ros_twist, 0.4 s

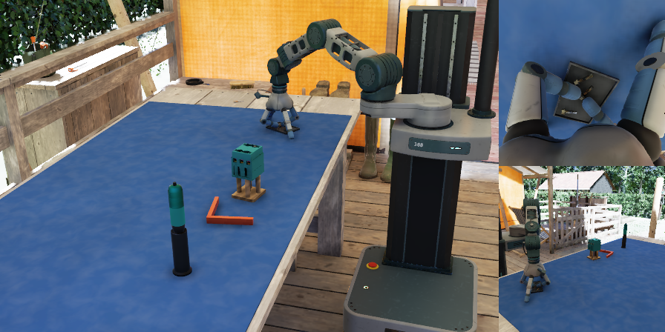R -176 -574 -6, 1 0 -100, -61 79 0, 11, tips 0 -15 127, 126 0 136, 0 14 127, -124 0 138. Base. Camera 1994 88 823, -86 -32 -40, -33 94 -3

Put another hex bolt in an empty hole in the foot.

twist: {linear: {x: 0.000, y: 0.000, z: 0.000}, angular: {x: 0.00, y: 0.00, z: 0.00}}
gripper: {position: 0.000}
thumb: {thumb_x: 0.000, thumb_y: 0.013, thumb_z: 0.000}
index: {index_x: 0.009, index_y: 0.000, index_z: -0.007}
middle: {middle_x: 0.000, middle_y: -0.013, middle_z: -0.001}
ring: {ring_x: -0.019, ring_y: 0.000, ring_z: -0.017}
cmd_vel: {linear: {x: 0.000, y: 0.000}, angular: {z: 0.000}}
